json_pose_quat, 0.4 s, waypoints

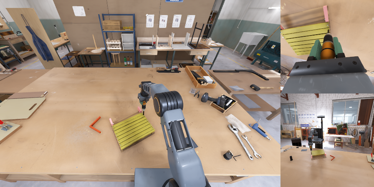R 648 146 1002, 14 9 -99, 52 -85 0, 35. Base. Camera 25 167 1620, 76 1 -65, 1 -100 0
{"arm": {"position": [0.648, 0.146, 1.002], "rotation": [0.023, -0.959, -0.272, -0.082], "gripper": 0.035}, "base": [0.000, 0.000, 0.000]}

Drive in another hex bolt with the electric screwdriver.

{"arm": {"position": [0.647, 0.144, 1.003], "rotation": [0.021, -0.959, -0.271, -0.079], "gripper": 0.024}}
